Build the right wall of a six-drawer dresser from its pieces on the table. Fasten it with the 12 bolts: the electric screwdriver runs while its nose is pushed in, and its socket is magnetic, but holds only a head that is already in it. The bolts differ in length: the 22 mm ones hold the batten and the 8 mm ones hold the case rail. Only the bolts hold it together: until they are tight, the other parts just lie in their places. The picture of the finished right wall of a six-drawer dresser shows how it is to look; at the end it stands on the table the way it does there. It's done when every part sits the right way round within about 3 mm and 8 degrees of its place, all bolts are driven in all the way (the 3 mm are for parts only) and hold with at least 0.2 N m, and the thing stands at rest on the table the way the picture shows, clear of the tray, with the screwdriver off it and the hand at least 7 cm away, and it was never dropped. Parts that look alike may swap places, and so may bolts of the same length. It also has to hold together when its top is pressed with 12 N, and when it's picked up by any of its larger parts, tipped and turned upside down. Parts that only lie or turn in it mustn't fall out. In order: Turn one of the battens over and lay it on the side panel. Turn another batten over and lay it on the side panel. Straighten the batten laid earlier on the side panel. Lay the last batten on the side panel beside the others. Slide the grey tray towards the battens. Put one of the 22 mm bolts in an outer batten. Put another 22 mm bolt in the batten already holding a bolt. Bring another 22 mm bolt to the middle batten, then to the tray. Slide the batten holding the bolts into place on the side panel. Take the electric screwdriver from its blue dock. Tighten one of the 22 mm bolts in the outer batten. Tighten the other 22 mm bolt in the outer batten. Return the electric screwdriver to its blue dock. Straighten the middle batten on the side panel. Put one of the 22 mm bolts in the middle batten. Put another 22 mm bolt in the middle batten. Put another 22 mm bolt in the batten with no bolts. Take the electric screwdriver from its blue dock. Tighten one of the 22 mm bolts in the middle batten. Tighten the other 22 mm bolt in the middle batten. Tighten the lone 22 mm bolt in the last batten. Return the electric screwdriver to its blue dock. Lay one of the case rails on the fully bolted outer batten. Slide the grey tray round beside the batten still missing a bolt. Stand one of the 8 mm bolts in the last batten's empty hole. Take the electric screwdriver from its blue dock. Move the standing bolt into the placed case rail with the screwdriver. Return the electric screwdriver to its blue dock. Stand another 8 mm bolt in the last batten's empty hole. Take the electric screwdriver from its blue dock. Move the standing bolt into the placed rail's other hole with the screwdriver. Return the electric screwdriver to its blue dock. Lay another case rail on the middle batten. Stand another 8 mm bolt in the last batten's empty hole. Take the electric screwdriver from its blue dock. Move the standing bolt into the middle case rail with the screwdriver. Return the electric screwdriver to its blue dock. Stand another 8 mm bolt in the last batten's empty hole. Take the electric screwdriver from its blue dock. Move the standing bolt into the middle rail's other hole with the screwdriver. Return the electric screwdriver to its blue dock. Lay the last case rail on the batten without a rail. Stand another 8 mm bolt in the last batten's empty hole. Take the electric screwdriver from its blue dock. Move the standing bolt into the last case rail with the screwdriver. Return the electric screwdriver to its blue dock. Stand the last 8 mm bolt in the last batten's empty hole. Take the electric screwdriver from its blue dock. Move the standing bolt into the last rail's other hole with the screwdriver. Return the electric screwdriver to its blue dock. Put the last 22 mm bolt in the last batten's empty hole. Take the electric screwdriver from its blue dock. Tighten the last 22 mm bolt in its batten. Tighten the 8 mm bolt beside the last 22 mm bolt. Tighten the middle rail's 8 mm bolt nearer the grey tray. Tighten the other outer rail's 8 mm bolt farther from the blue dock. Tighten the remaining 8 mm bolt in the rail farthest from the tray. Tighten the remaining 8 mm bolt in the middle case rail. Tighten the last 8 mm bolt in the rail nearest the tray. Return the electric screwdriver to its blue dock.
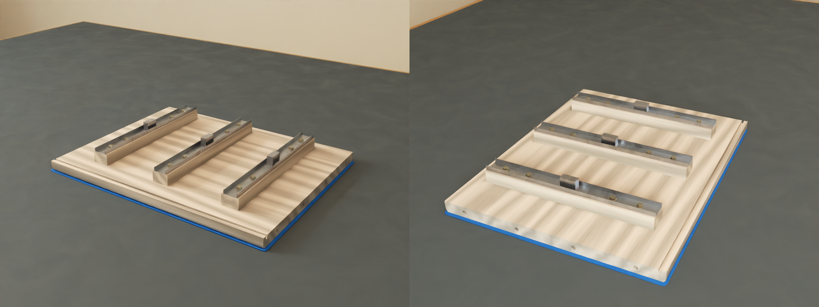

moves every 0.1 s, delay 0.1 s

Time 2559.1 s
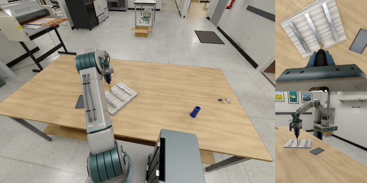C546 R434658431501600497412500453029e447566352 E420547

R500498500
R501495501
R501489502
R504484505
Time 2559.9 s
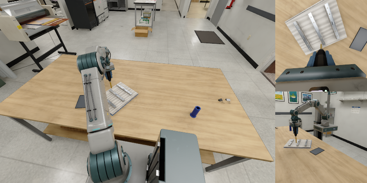C546 R438652437501600497412500453029e451571355 E420547

R523499531
R520501527
R515503521
R510504514501500500500
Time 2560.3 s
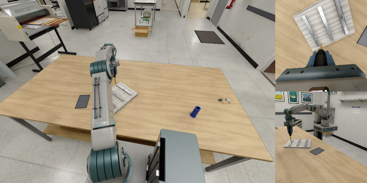C546 R447652449501600497412500453029e457587363 E420547

R505503507
R501502502
hold
hold
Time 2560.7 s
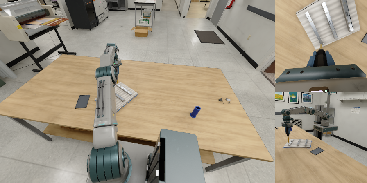C546 R449654451501600498412500453029e458591365 E420547

hold
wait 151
R501500499
R501501498
R502502497
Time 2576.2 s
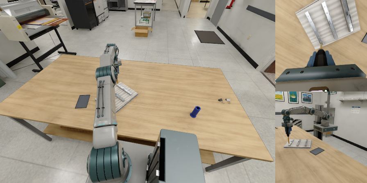C546 R449655451501600498412500453029e458590364 E420547

R501502496
R502502496
R502502497
R502502497
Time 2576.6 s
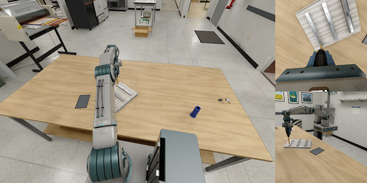C546 R449656450501600498412500453029e458587363 E420547

R501502496
R501501497
R500501498
R500501500
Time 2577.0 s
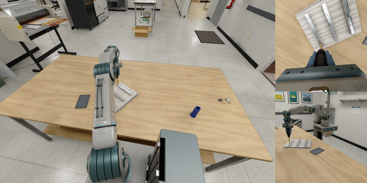C546 R450657449501600498412500453029e457585363 E420547

R500501500
R500499500
hold
R500497499
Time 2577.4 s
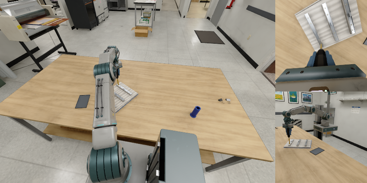C546 R450658449501600498412500453029e457585363 E420547

hold
hold
hold
hold
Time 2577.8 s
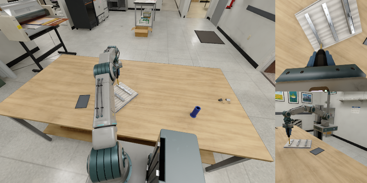C546 R450658449501600498412500453029e457585363 E420547

hold
hold
hold
hold
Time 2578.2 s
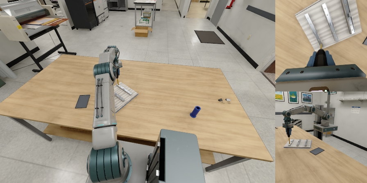C546 R450657449501600498412500453029e457585363 E420547

R500499500
hold
hold
hold
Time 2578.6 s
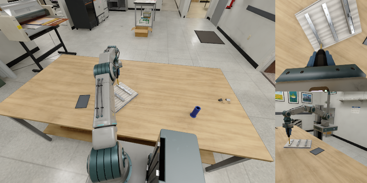C546 R450657449501600498412500453029e457585363 E420547

hold
hold
hold
hold
